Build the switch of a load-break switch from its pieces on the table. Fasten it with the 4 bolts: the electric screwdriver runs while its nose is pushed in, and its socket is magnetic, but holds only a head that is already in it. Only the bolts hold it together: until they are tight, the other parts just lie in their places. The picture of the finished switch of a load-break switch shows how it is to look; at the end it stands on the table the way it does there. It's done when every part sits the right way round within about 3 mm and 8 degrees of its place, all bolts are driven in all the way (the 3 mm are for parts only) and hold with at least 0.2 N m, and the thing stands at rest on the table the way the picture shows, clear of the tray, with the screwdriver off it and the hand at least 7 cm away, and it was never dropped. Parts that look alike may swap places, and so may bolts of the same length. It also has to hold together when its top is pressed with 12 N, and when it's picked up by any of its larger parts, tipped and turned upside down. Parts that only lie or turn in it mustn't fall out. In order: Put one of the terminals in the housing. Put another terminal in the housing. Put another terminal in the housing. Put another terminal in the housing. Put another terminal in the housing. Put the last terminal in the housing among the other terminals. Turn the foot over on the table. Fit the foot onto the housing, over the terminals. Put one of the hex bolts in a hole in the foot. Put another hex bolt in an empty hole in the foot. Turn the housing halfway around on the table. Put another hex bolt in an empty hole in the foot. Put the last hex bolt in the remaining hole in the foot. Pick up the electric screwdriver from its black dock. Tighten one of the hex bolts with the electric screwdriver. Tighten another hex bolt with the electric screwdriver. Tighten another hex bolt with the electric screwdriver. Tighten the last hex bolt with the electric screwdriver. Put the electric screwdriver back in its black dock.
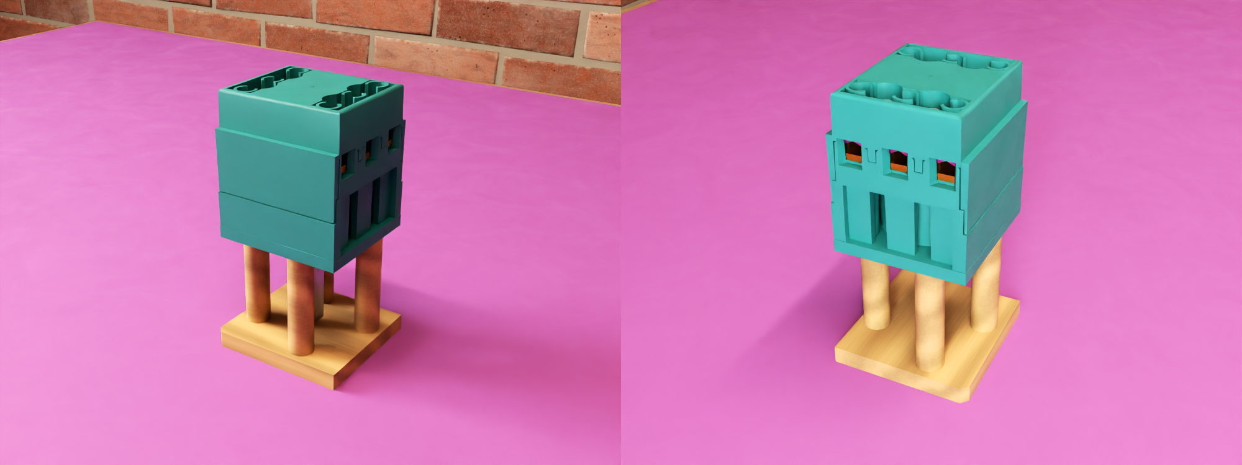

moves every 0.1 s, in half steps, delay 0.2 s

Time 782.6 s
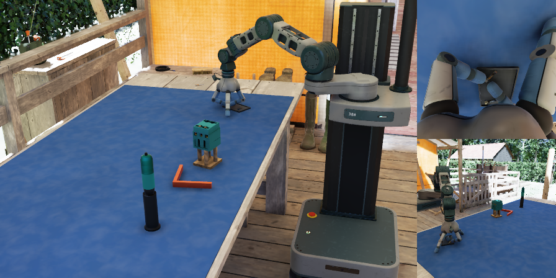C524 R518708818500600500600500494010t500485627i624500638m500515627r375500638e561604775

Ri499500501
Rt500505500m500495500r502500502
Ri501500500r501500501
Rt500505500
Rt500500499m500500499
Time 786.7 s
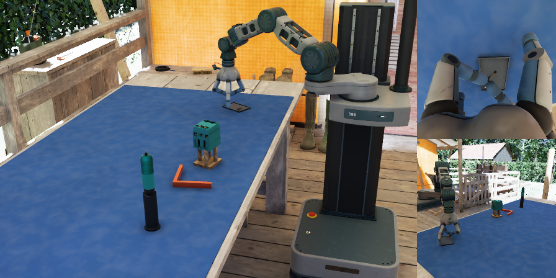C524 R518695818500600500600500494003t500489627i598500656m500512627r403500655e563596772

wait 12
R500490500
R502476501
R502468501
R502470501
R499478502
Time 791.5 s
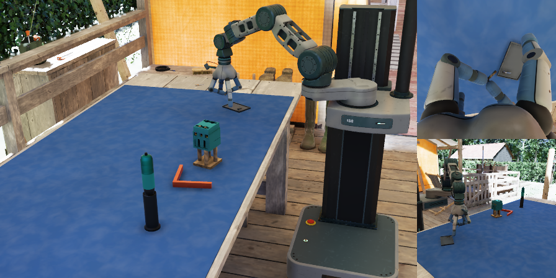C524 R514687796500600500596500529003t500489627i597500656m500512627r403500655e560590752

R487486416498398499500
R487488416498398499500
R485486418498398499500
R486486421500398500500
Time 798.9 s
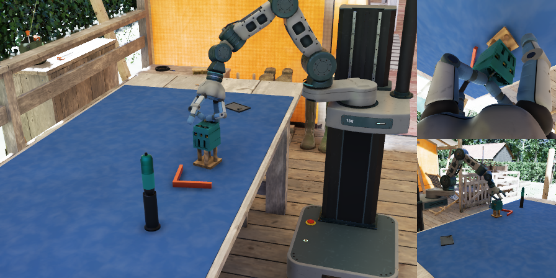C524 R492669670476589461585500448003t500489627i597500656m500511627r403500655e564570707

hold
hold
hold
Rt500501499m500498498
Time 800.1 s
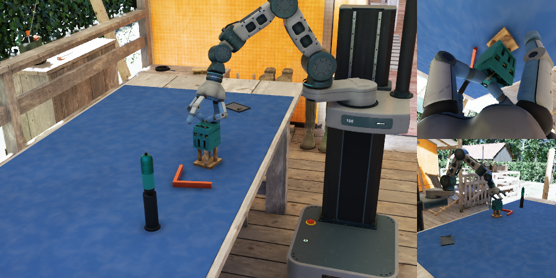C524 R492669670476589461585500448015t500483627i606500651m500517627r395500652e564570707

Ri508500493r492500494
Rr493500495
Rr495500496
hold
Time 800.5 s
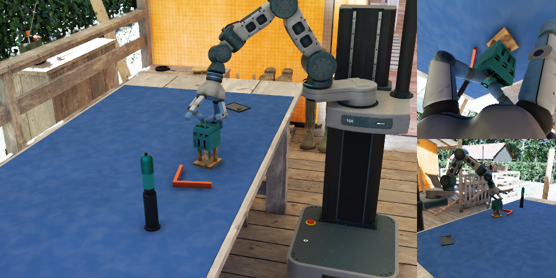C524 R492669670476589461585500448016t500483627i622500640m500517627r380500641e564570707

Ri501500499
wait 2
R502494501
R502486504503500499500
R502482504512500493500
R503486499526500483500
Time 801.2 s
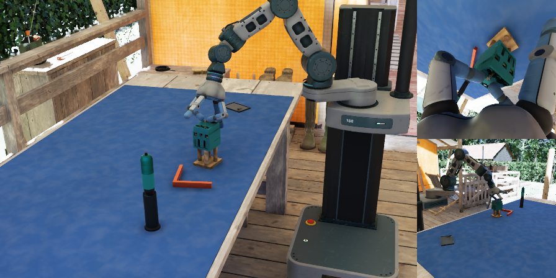C524 R492669670476589461585500448016t500483627i624500639m500517627r376500638e564570707

R501490496538500475500
R499492494545500473500
R502492494541500475500
R503494495535500480500
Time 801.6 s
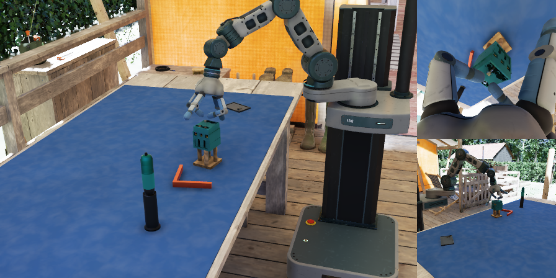C524 R493666671485596476585500447016t500483627i624500638m500517627r376500638e564570701

R502496497523500487500
hold
hold
hold
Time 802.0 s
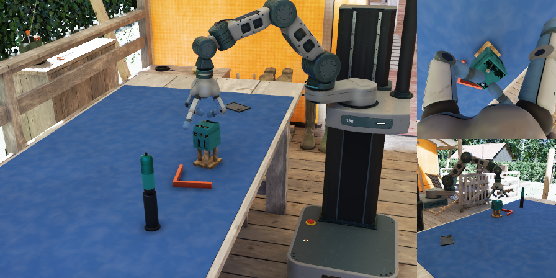C524 R494665671499600499585500447016t500483627i624500638m500517627r376500638e559576691

R501500498
hold
hold
hold
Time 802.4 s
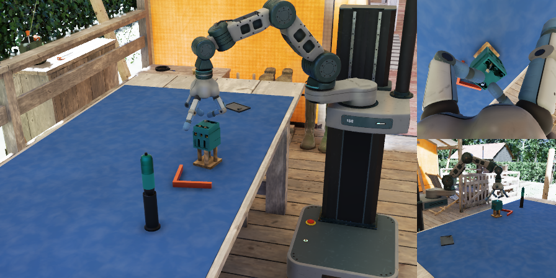C524 R494665671500600500585500447016t500483627i624500638m500517627r376500638e559576691

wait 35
R499504504500502500500
R501514510500504500500
R501522513500504500500
R501520510500504500500
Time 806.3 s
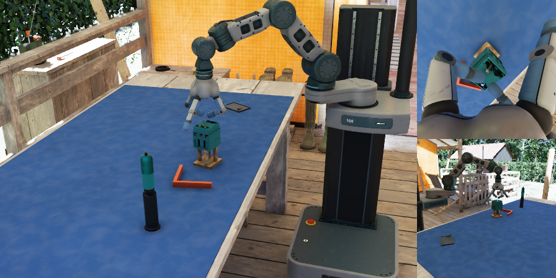C524 R494665671500600500585500447016t500483627i624500638m500517627r376500638e559576691

R499516504
R499516502
R500512500
R500506500
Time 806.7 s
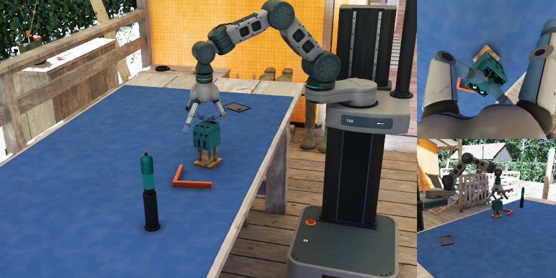C524 R494670673500600500583500445016t500483627i624500638m500517627r376500638e558577691

hold
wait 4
R500502500
hold
hold
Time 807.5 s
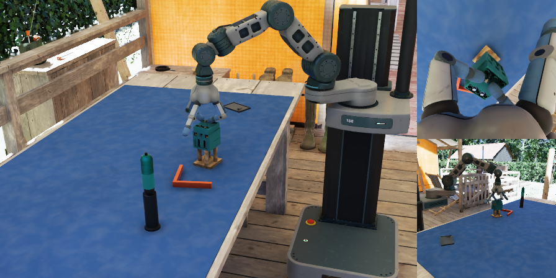C524 R493671673500600500583500445016t500483627i624500638m500517627r376500638e557577691

R501502503
R501504503
R499504502
R500500500
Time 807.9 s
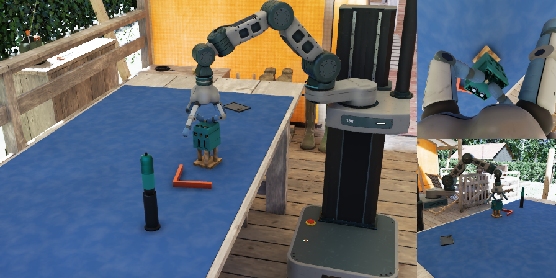C524 R494671673500600500583500445016t500483627i624500638m500517627r376500638e557577691

Rm500500501
hold
hold
hold
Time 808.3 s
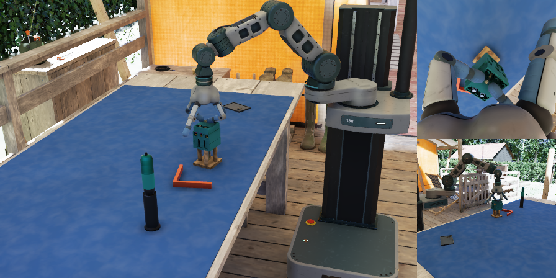C524 R493671673500600500583500445015t500483627i624500638m500517627r376500638e557577691

hold
Rm500501501
R500498500
R500494500
R500494500
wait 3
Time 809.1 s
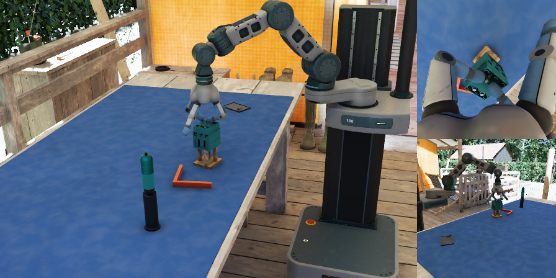C524 R493671673500600500583500445016t500483627i624500638m500518628r376500638e557577691

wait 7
R501498498t500505500m500495499
R502498497
R502500497t500505500m500495500
Rt500505500m500495500
Rt500505500m500495500
Rt500500501m500499500
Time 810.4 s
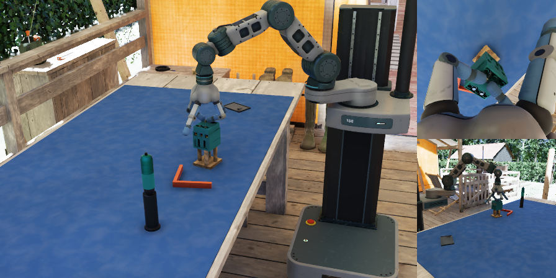C524 R494670673500600500583500445007t500487627i624500638m500513627r376500638e558577691

Rt500500498i499500501m500498497r501500501
Rt500501497i496500504m500497496r505500504
Ri493500506r507500506
Rt500503499i493500506m500497498r507500506
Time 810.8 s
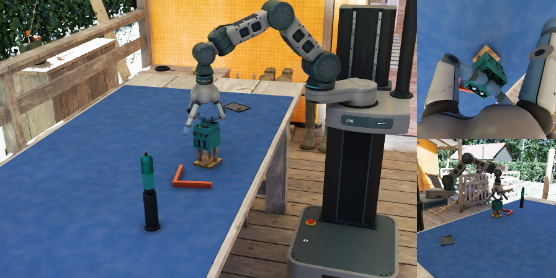C524 R494670673500600500583500445003t500489628i624500638m500512628r376500638e558577691

Ri493500506r507500505
Ri493500505r507500505
Rt500502498i496500503r507500505
Ri497500502r507500505
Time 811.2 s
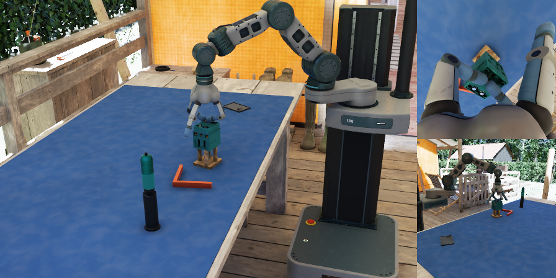C524 R494670673500600500583500445003t500489628i616500645m500512628r384500645e558577691

Ri496500503r507500504
Rr504500502
Rr503500501
R498498499i501500499r504500502
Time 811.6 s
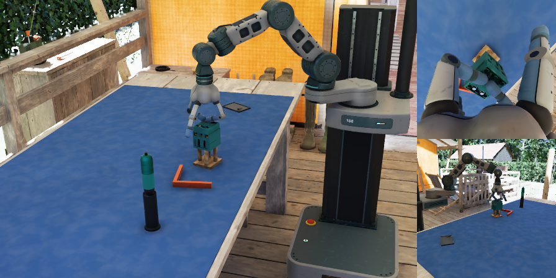C524 R494670673500600500583500445003t500489627i611500649m500512628r392500651e558577691

R498496499i503500498
R501494498497500501500
R503496499496500502500i499500500m500496497
Ri499500500
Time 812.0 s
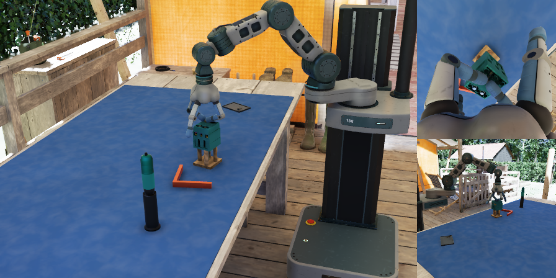C524 R494670673500600500583500445003t500489627i610500649m500512628r397500653e558577691

hold
Ri496500503
Ri493500504
Ri495500503
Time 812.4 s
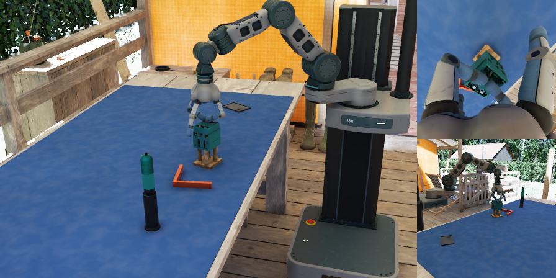C524 R494670673499600498583500445003t500489627i610500649m500512628r398500653e558576692

R498498499497500501500t500503498i499500501m500495496r502500501
R497496498495500504500i497500502m500495495r503500502
R496496499489500509500i497500501r504500502
R497494501481500514500t500503497i501500499
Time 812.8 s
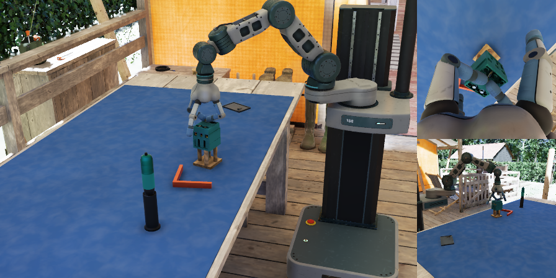C524 R494670673499600498583500445003t500489627i605500652m500512628r398500653e558576692

R501492503476500515500i500500499
R502492504472500517500i497500502m500495496
R502494504471500519500i495500503r501500500
R504494505471500519500i495500503
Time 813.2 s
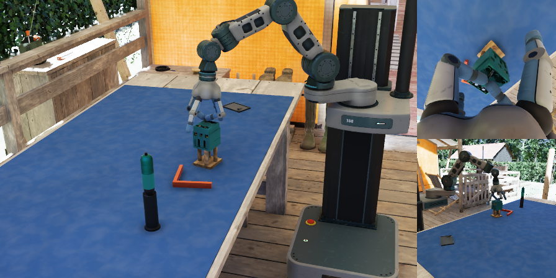C524 R493668672491599487583501445003t500489628i604500653m500511627r402500655e562573697

R504494505474500517500i499500500
R502494504476500515500
R502496504483500510500i500500499
R501500506491500506500i498500501
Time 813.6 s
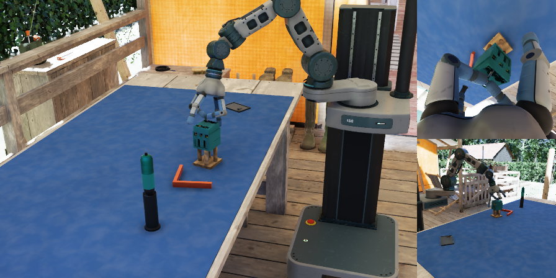C524 R493667673478592468583501445003t500489627i599500656m500512628r403500656e566569705

R502502504496500502500
R502502504
R504502505
R504502505
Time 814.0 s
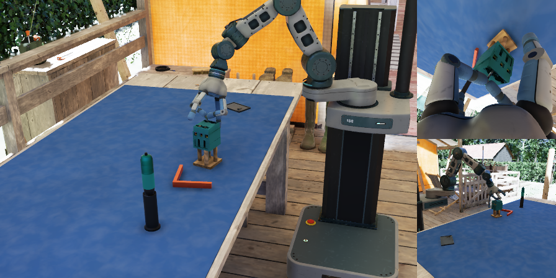C524 R493667673473588461583500445003t500490627i598500655m500511628r403500656e567568708

R502502504
R502502504
hold
hold
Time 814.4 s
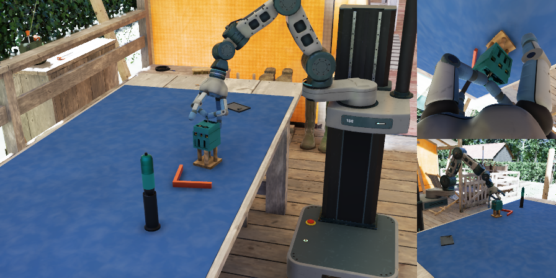C524 R494667674473588460583500445002t500490627i598500656m500511627r403500656e567568709

hold
hold
hold
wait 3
Rt500503498
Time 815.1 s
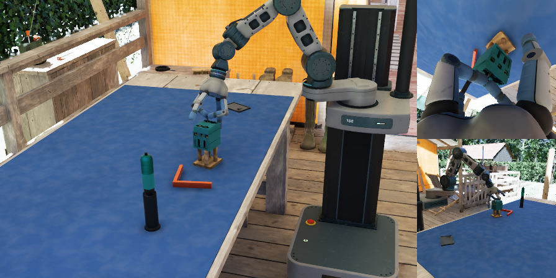C524 R494668674474588460583500445002t500490627i598500656m500511627r403500656e567568709

hold
hold
hold
R498498499499500502500
R498498496496500502500
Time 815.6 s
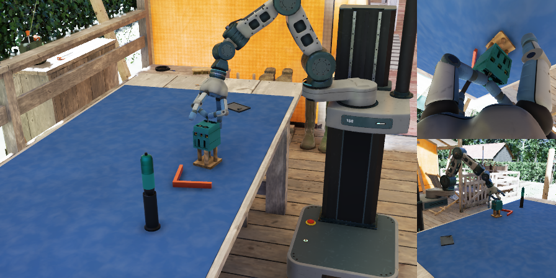C524 R494668674474588460583500445002t500490627i598500656m500511627r403500656e567568709

R498498496495500504500
R498500496495500504500
R498500496496500502500
R496502495
